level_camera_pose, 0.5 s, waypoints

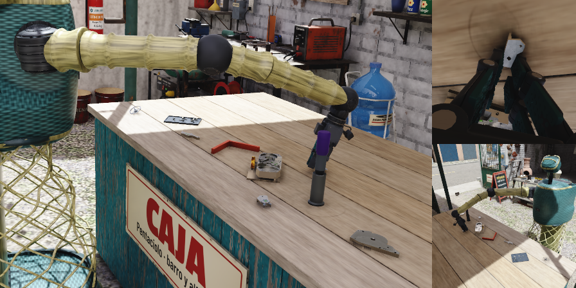R 368 609 1775, -30 95 0, 1 0 -100, 13. Base. Camera 643, 2 30 95, 100 -6 0
R592652694470595500501500400013 B500500500

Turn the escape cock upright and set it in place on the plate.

R587632696472596510470501405000
